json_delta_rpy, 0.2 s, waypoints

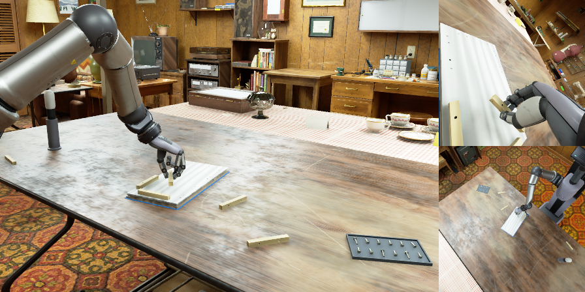R 535 -201 54, 0 0 -100, 70 -72 0, 6, tips 12 28 104, 20 46 105, 5 47 106, -8 36 47. Base. Camera -221 -957 438, 76 59 -27, 62 -79 1

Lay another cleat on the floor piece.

{"arm": {"position": {"x": 9.2, "y": -31.1, "z": -4.9}, "rotation": {"roll": 0.0, "pitch": 0.1, "yaw": -12.5}, "grip": 0.00, "thumb": {"thumb_x": 1.2, "thumb_y": 11.6, "thumb_z": -3.8}, "index": {"index_x": -1.7, "index_y": -6.7, "index_z": -2.0}, "middle": {"middle_x": -0.4, "middle_y": -6.0, "middle_z": -3.0}, "ring": {"ring_x": 0.0, "ring_y": -0.8, "ring_z": 0.7}}}
